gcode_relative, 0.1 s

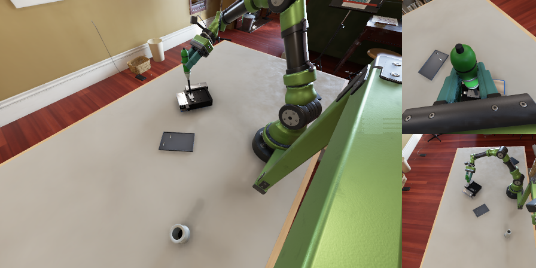R 482 7 210, 21 79 -57, 95 -30 -7, 31. Camera 28 444 537, 38 -45 -81, -76 -65 0

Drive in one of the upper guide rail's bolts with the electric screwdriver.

G91 G1 X-1.6 Y0.0 Z0.0 A0.0 B-0.7 C0.0 S0.0
